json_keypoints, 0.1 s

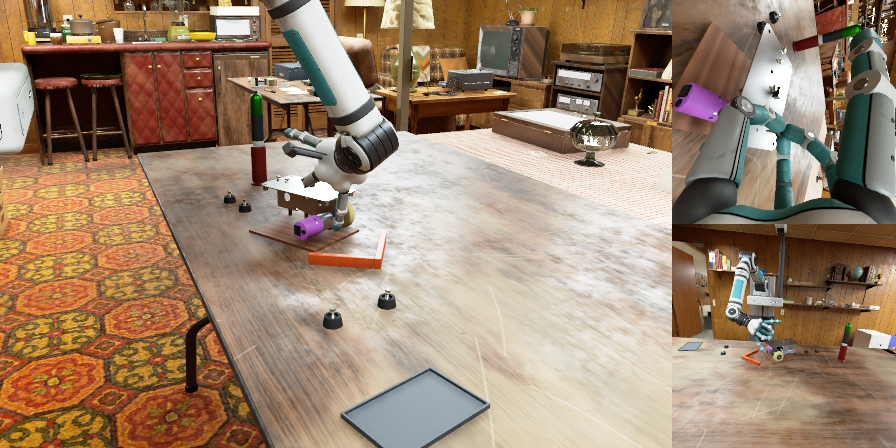R 656 154 137, 9 90 -43, 95 5 32, 4, tips 0 -11 132, 100 -33 139, 5 5 132, -8 10 132, -100 -32 139. Base. Camera 230 -858 437, 38 86 -35, 92 -40 0
{"arm": {"points": [644.7, 46.7, 188.5, 644.6, 153.8, 133.1, 667.3, 155.0, 140.6], "thumb": [0.0, -10.8, 132.0], "index": [99.9, -32.5, 139.4], "middle": [4.7, 4.7, 131.6], "ring": [-7.7, 9.9, 132.4], "little": [-99.7, -32.4, 139.1]}, "base": [0.0, 0.0, 0.000]}

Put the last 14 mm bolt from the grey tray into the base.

{"arm": {"points": [646.8, 59.7, 180.0, 648.2, 166.9, 125.0, 668.6, 168.0, 131.9], "thumb": [0.0, -9.8, 130.8], "index": [100.3, -32.4, 138.7], "middle": [3.9, 5.0, 131.3], "ring": [-6.2, 7.8, 131.0], "little": [-99.7, -32.5, 139.0]}}
